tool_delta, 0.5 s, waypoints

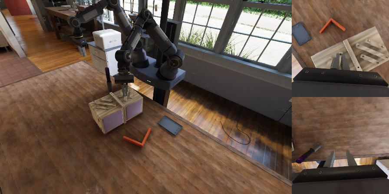R -474 434 993, 0 100 0, -76 0 65, 36. L -104 516 620, 4 93 -37, -99 -2 -17, 6. Base. Camera 725, 3 65 76, 100 -5 0

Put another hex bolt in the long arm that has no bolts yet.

R500500500 L495503509501499503494 B500500500
